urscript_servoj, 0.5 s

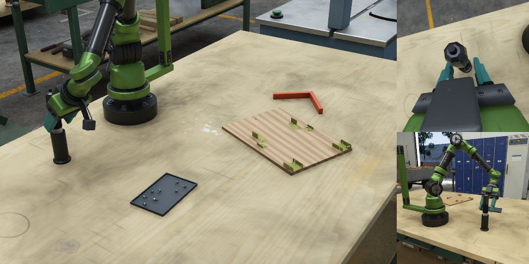R joints 30 25 -35 115 -45 78 110, 48 -314 881, -65 3 -76, 5 100 0, 50. Camera 1064 -1059 1503, -53 70 -48, 80 59 -2
servoj([0.5228, 0.4415, -0.6108, 2.0106, -0.7842, 1.3600, 1.9131])
rq_move(120)

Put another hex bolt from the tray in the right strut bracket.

servoj([0.4707, 0.4884, -0.5770, 1.9096, -0.7652, 1.4679, 1.8958])
